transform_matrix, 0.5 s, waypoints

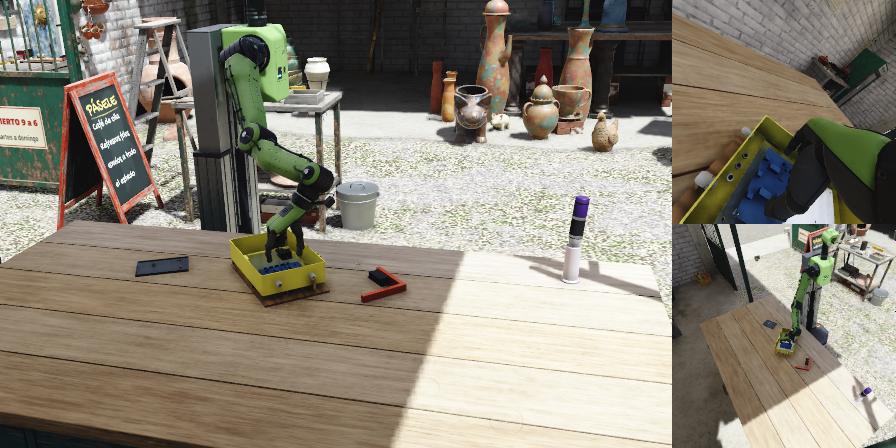R 396 -618 852, -5 4 -100, -70 -72 0, 46, tips 15 5 124, 15 89 125, 6 44 74, -10 40 66. Base. Camera 1126 -2126 1590, -33 87 -37, 94 35 -3
matrix: 0.715 -0.698 -0.049 0.396 -0.696 -0.716 0.042 -0.618 -0.065 0.004 -0.998 0.852; gripper: 0.046; thumb: 0.015 0.005 0.124; index: 0.015 0.089 0.125; middle: 0.006 0.044 0.074; ring: -0.010 0.040 0.066
base: 0.000 0.000 0.000

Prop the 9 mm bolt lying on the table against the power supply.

matrix: 0.714 -0.698 -0.058 0.396 -0.697 -0.716 0.035 -0.618 -0.066 0.015 -0.998 0.867
